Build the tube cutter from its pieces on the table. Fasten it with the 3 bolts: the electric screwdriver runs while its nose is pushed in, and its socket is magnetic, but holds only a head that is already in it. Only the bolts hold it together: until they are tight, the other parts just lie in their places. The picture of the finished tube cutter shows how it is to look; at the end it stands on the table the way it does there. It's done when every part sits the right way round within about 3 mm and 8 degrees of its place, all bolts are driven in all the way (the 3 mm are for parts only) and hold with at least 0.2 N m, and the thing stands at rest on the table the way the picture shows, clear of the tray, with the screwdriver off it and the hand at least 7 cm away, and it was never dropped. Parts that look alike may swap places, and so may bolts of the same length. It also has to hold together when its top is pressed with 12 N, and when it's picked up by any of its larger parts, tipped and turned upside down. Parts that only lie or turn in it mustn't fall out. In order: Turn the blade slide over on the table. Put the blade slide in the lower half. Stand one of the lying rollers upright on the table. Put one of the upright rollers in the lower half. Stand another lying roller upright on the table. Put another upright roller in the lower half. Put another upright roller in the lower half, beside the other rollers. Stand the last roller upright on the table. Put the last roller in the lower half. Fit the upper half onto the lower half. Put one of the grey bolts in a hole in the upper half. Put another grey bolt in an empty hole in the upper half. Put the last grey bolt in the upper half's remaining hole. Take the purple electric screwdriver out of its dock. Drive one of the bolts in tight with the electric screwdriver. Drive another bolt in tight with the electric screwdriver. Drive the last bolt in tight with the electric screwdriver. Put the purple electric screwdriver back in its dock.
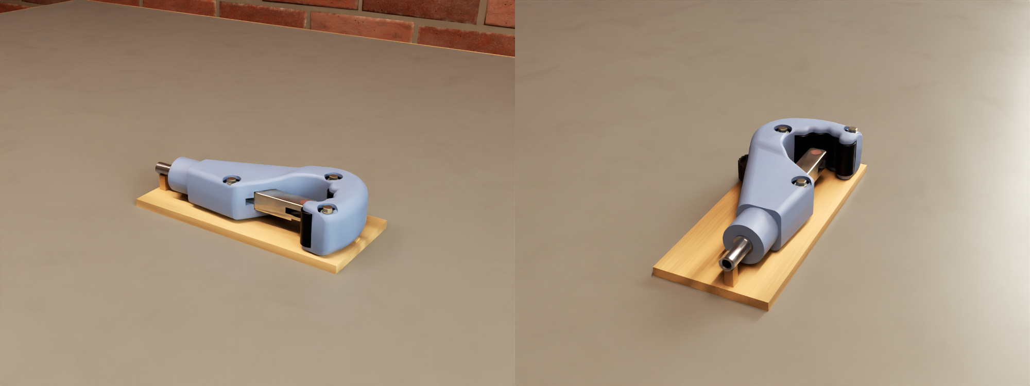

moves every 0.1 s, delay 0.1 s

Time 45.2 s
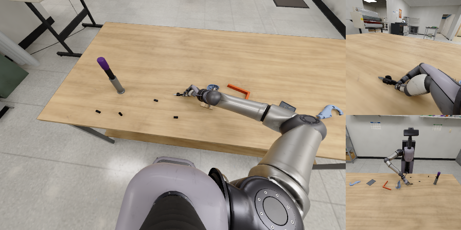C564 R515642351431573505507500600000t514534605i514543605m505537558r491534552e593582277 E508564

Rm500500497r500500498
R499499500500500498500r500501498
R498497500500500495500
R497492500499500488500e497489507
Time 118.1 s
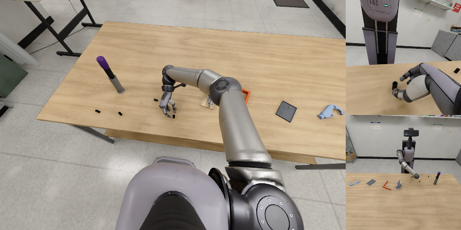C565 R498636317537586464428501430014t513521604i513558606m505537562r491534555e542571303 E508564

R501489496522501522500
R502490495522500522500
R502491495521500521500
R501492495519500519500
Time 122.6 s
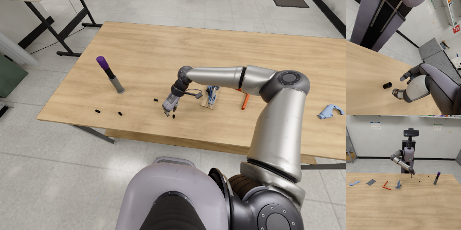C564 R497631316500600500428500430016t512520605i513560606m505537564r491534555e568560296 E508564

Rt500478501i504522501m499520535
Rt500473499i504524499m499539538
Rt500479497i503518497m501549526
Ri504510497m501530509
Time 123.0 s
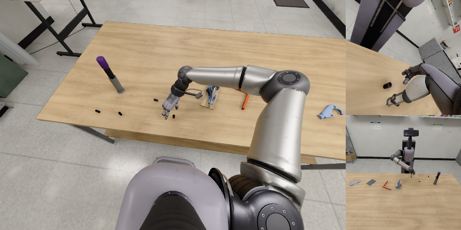C564 R497631316500600500428500430072t512494605i517585605m504571605r491534555e568560296 E508564

Rm501519501
hold
hold
hold
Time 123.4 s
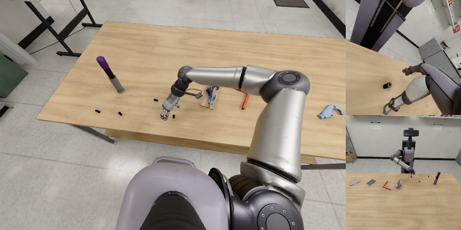C564 R497631316500600500428500430081t512489603i519586605m505590606r491534555e568560296 E508564

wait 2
R500499500500501500500t500503501i501500500m500498500
R500499500500503500500t500508502i500498501m500496500r500500499
R500497501500508500500t500516504i500494502m500492501r500500497
R500495502500515500500t501528503i499487502m500485500e511497494
R500492503500521500500t501533500i499483501m500483499
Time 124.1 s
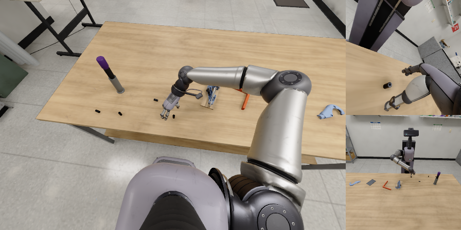C565 R497631317500600500424500435070t512500606i520582607m505584606r491534553e570559295 E508564

R501490503500526500500t501527499i499486500m500486499r500500498
R501491504500527500500t501518495i500489498m500490498r500500498
R501495503500525500500t503525486i499476493m500476494r500500498
R500500502500520500500t499491499i501493498m500490500r500500504
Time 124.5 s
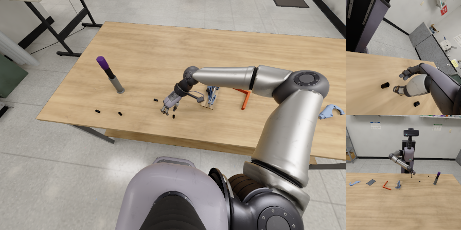C564 R498628318500600500408500460020t514532604i519563606m505566605r491534551e575555291 E508564

R500505501501513500500
R500508500501507500500m500504503
R499508500500503500500r500500502
R499506499
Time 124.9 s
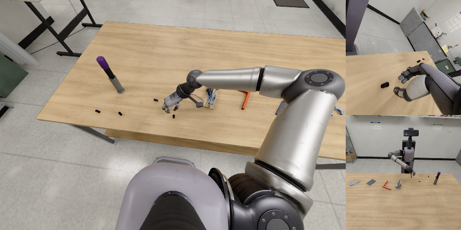C564 R498630318500600501403500475022t513522604i519557605m505557605r491534555e576554291 E508564

hold
hold
hold
hold
hold
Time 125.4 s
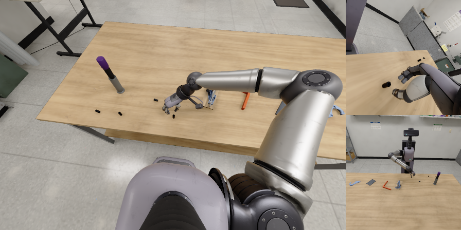C564 R498631318500600500403500476024t512521604i519558605m505558605r491534556e576554291 E508564

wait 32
R500501499
R501502498
R502506495501500500500
R504511492
R505514491
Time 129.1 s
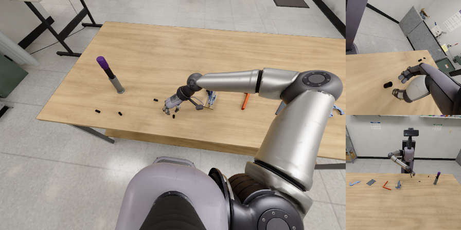C564 R499634317500600501403500476024t512521604i519558605m505558605r491534556e577555290 E508564

R504515492
R502512495
R500508498
R500504500
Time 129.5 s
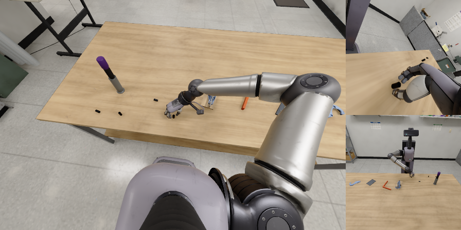C564 R500638315500600501403500476024t512521604i519558605m505558605r491534556e577557290 E508564

R500502500
hold
hold
hold
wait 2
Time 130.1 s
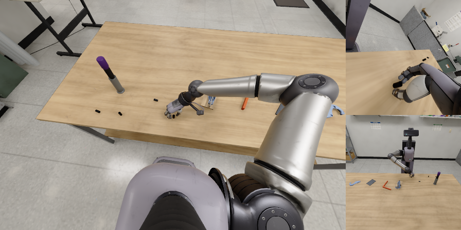C564 R500638315500600501403500476024t512521604i519557605m505557605r491534556e577557291 E508564

R499499499
Rt500501500m500499500
Rt500505500i500496500m500495500
hold
Rt500505500m500495500
Rt500504500i500496500m500495500
Rt500504500m500495500
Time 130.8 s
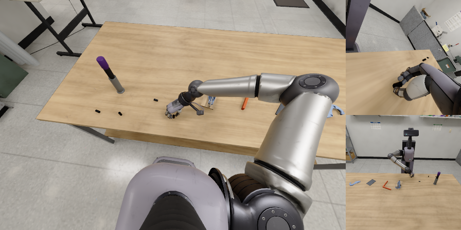C564 R500638315500600501403500476012t513527604i519552605m505550605r491534556e577557290 E508564

Rt500504500i500496500m500495500
Rt500504500i500496500m500495500
Rt500499500i500496500m500499499
Rt500501499i500499500m500498499
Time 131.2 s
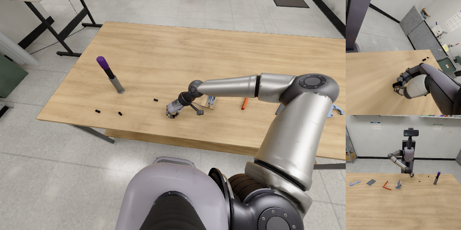C564 R500638315500600501403500476008t513528605i520549605m505547606r491534556e577557290 E508564

Rt500507498m500497498r500500499
Rt501512497i500498499m500495499r500500498
Rt501513496i499496498m500494498r500500497
Ri499494498
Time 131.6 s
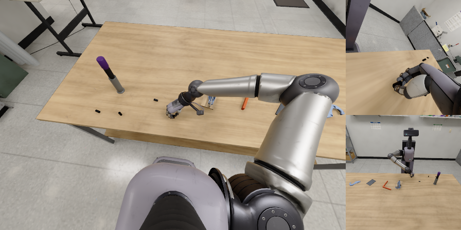C564 R500638315500600501403500476005t513531604i520550605m505546606r491534554e577557290 E508564

Rr500500498
Ri499493498r500500498
Rr500500498
Rr500500498
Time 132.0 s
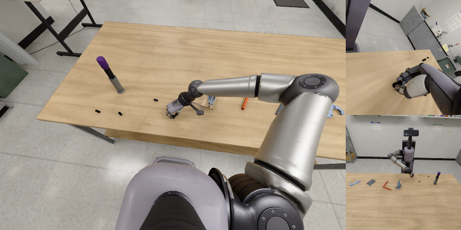C564 R500638315500600501403500476005t513531604i520550605m506546606r491534551e577557290 E508564

Rr500500498
Rr500501498
Rr500501498
Rr500501498
hold
R500499499i498493497r500501499
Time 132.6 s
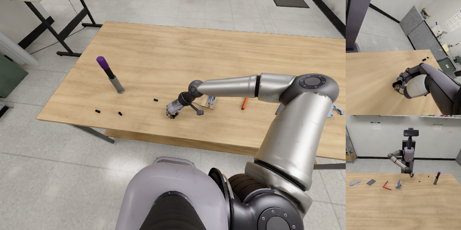C564 R500638315500600501403500476004t513531604i520550605m505546605r491535548e577557290 E508564

R500498499
R500495499r500501499
R500490500
R502486502500501500500
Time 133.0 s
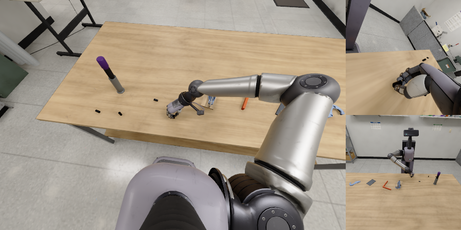C564 R501637315500600501403500476004t513531604i520550605m505546605r491536547e578556290 E508564

R508485506500505500500
R516486511500509500500
R525488517501513500500
R532491522501516500500
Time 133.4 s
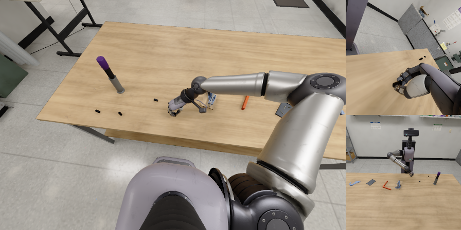C564 R504633318500600501402500482004t513531604i520550605m505545605r491536546e582553286 E508564

R538493527501519500500e521500481
R542494529500521499500
R542494529500521499500
R541494528501521499500
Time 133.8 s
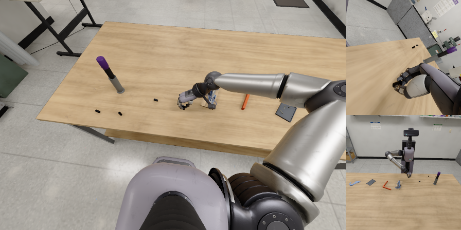C564 R520630328500600502400500508004t513531604i520550605m505545605r491536546e588553280 E508564

R542494528501521500500
R543493529501522500500
R544493529501522500500
R542493528501521499500t501510497i499492498
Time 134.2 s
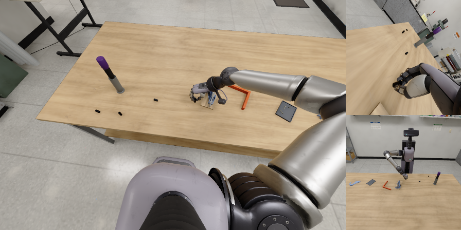C564 R533628337500600502405500531004t513531604i520550605m505545605r491536546e593552275 E508564

R541493529501521499500
R541493530500522499500
R541493531501522499500
R541494530501521499500i498493497
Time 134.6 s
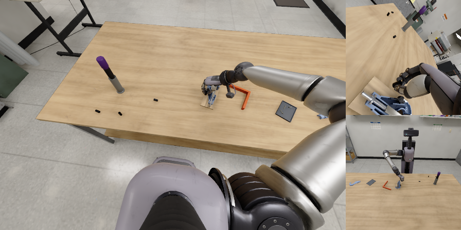C564 R550626349502600503418500557004t513531604i521549605m505545605r491536546e593551273 E508564

R540495529501520499500
R538497527500519499500
R531500521500516499500
R521502515501512499500e499505504
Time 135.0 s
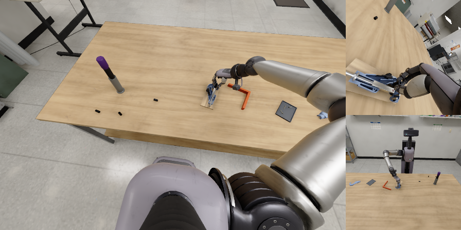C564 R563625358503600502432500573004t513530604i520549605m505545605r491536546e592552275 E508564

R512503508501507499500
R506503504m500497498
hold
hold
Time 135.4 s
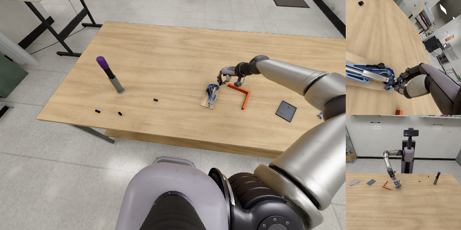C564 R567626361504600503438500579004t513530604i520549605m506545605r491536546e592553275 E508564

hold
hold
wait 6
Rm499497499
hold
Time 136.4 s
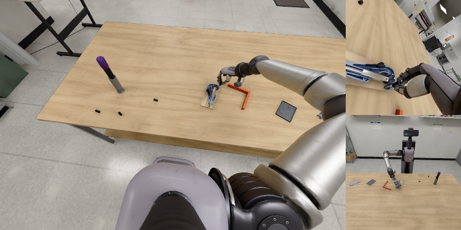C564 R567626361504600503438500579004t513531604i520550605m505545605r491536546e592553275 E508564

Ri498492497
hold
hold
hold
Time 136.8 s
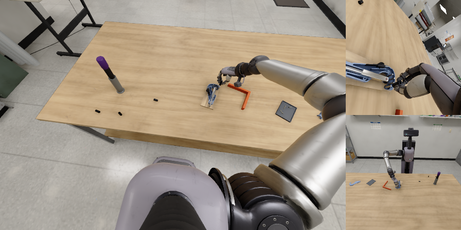C564 R567626361504600503438500579004t513531604i520550605m505545605r491536546e592553275 E508564

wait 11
Rt500510497
hold
hold
hold
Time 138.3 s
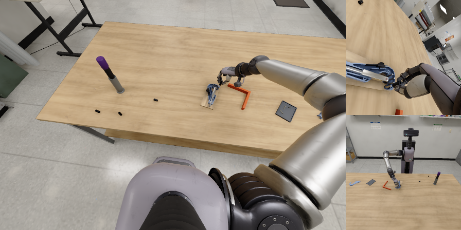C564 R567626361504600503438500579004t512531604i520549605m505545605r491536546e592553275 E508564

Rt501510497
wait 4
Rm500498499
hold
hold
Rt502510496
hold
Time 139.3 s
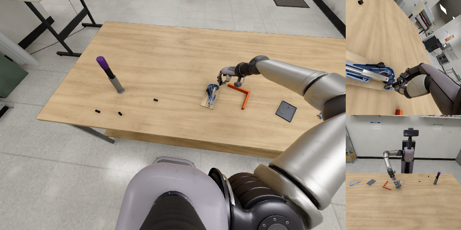C564 R567626361504600503438500579004t512531604i520549605m505545605r491536546e592553275 E508564

hold
hold
Rt501510497
hold
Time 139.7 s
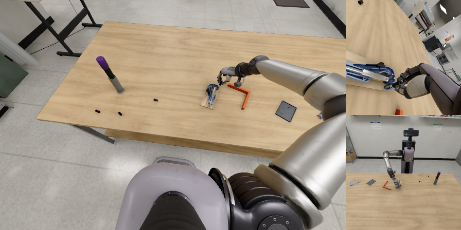C564 R567626361504600503438500579004t513531604i520549605m505545605r491536546e592553275 E508564

hold
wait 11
Rt502510497
hold
hold
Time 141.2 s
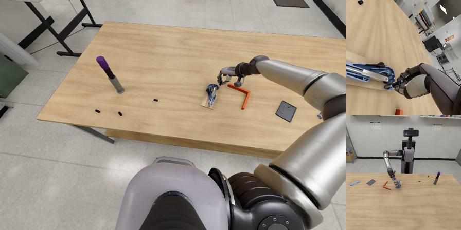C564 R567626361504600503438500579004t513531604i520549605m505545605r491536546e592553275 E508564

hold
hold
Rt501510497
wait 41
R499500499
R499501499
R499503498500500501500
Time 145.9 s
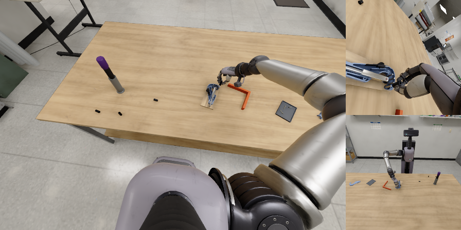C564 R567626361504600503438500579004t513531604i520549605m505545605r491536546e592553275 E508564

R499503498
R499503498
R499502499
R499502499
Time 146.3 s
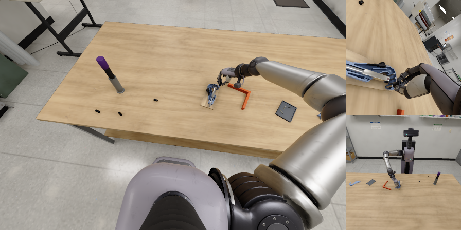C564 R567628360503600503438500579004t513531604i520549605m505545605r491536546e593554275 E508564

R499502499
R499502499
R499502500
hold
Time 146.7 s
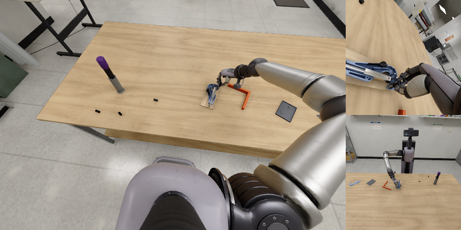C564 R567629360503600503438500579004t513531604i520549605m505545605r491536546e593555275 E508564

hold
R499499499
R499499498
R500500498
R501500498
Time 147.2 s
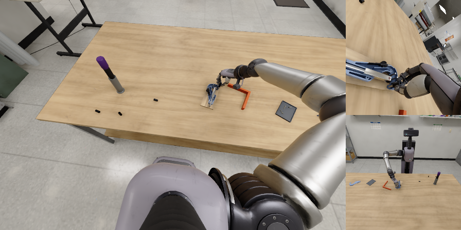C564 R567629360503600503438500579004t513531604i520549605m505545605r491536546e593555275 E508564

R501500500
hold
R499500502
R498500501
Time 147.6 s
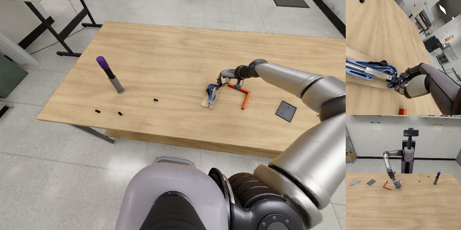C564 R568629360503600503438500579004t513531604i520549605m505545605r491536546e593555276 E508564

R497500500
R497500499
R498500498
hold
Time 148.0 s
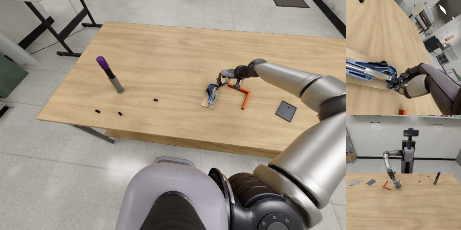C564 R567630360503600503438500579004t512531604i520549605m505545605r491536546e592555276 E508564

hold
R500499499
R500500499
R499501499
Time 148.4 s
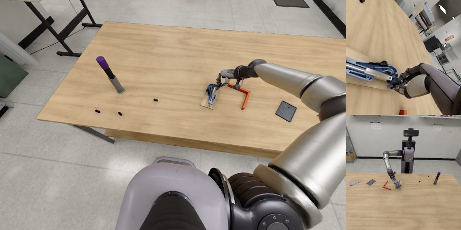C564 R567630360503600503438500579004t512531604i520549605m505545605r491536546e593555276 E508564

R499502499
R499503499
R499503499
R499503499
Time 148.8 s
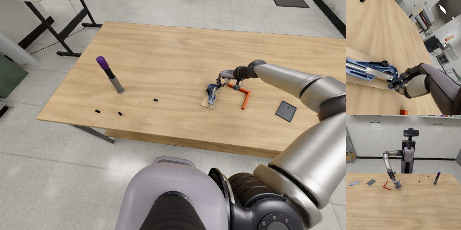C565 R567631360503600503438500579004t513531604i520549605m505546605r491536546e593556276 E508564

R499503499
R499503499
R499503499
R499503500
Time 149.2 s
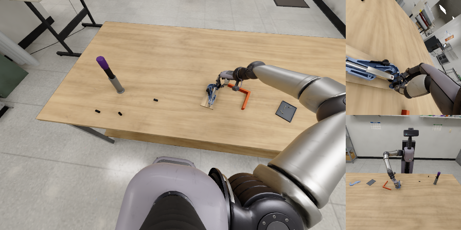C565 R567632360503600503438500579004t512531604i520549605m505546605r491536546e593556276 E508564

R499503500
R499502500
R499501500
hold
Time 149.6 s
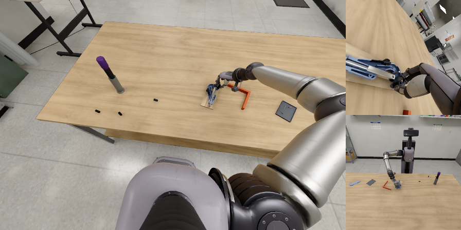C564 R567633360503600503438500579004t512531604i520549605m505546605r491536546e592557277 E508564

hold
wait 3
Rt501506498i499496498m500499499
R499498499t500501500i500499500m500499500
R499497499t500499500i500501500m500501500
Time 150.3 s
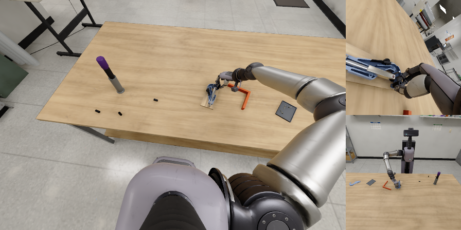C564 R567633360503600503438500579005t512530604i520550605m505546605r491536546e592557277 E508564

Rt500497500i500503500m500503500
Rt500496500i500504500m500504500
Rt500496500i500504500m500505500
Ri500502500
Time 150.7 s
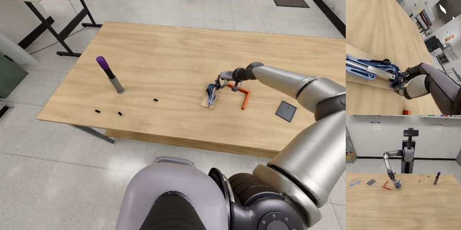C564 R567633360503600503438500579012t512527605i520553605m505549605r491536546e592557276 E508564

Ri500499500m500504500r500499504
Ri500499500m500504500
Rm500504500r500499503
hold
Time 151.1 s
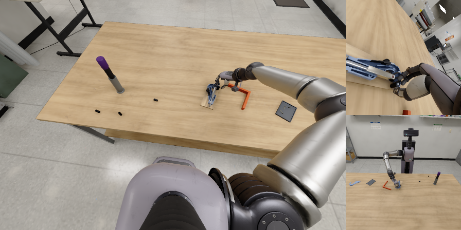C564 R567633360503600503438500579016t512525605i520554605m505553605r491535550e592557276 E508564

hold
Rm500502501
hold
hold
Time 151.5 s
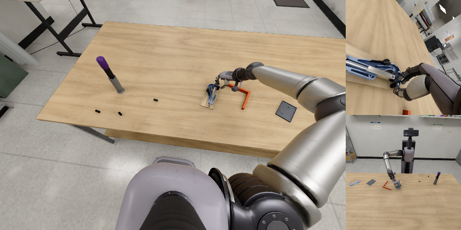C564 R567633360503600503438500579017t512525605i520554605m505555605r491535550e592557276 E508564

hold
Rm501500500
Rm501499500
hold
hold
Rm500499499
Rm499498499
hold
hold
hold
hold
hold
hold
hold
hold
Rm501500501
hold
hold
hold
hold
hold
hold
hold
Rm500501500
hold
hold
Rm500501500
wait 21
Rm500502501
hold
hold
hold
hold
hold
Rm500501500
hold
hold
Rm500499500
hold
hold
hold
hold
hold
hold
hold
R499498499
R499495499
R500488499m501499500
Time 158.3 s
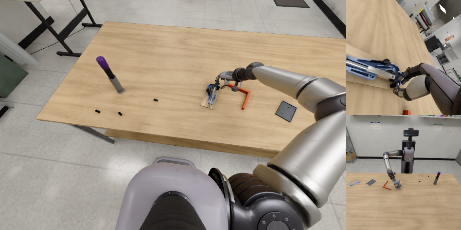C564 R567633360503600503438500579017t512525605i520554605m505554606r491535550e592556276 E508564

R500480500
R499472500r500499502
R499469499r500499504
R499472499r500499504
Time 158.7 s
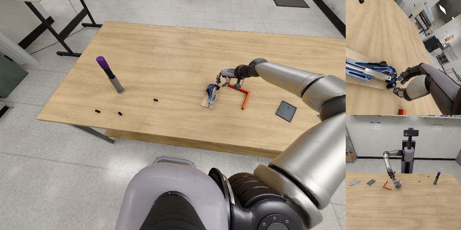C564 R567625360503600503438500579017t512525605i520554605m505554606r491534552e593552275 E508564

R499479500r500500503
R499487500
Rr500500501
hold
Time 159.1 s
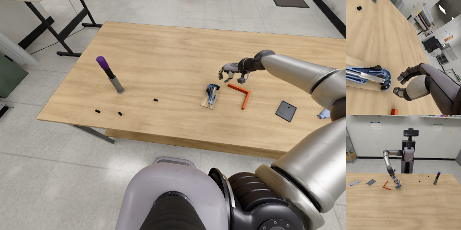C564 R567619360503600503438500579017t512525605i520554605m506554606r491534555e592550274 E508564

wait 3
Ri500501500
Rt500496501i500506502m499498498
Rt500486502i498517503m499488488
Rt500474501i496526501m499482472
Rt501470498i494528497m500487467
